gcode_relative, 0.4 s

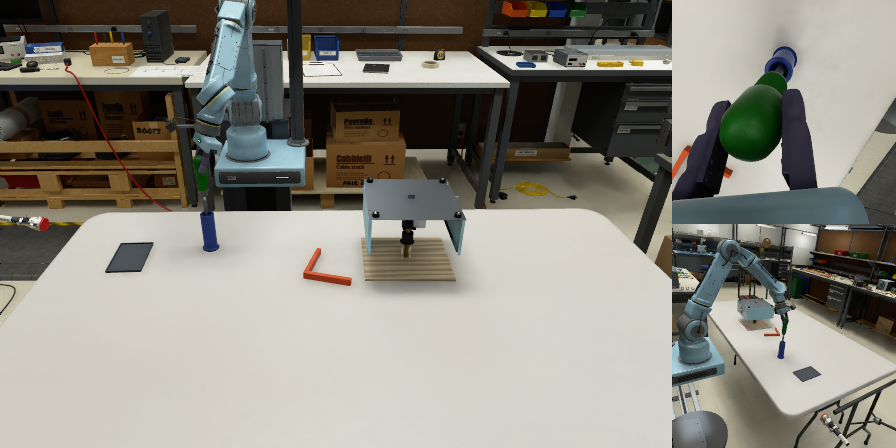R 556 -73 262, 18 -33 -93, -87 -50 0, 34. Base. Camera 1883 246 811, -87 4 -49, 4 100 1

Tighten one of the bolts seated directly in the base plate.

G91 G1 X10.9 Y13.4 Z58.9 A0.0 B0.0 C1.5 S0.4
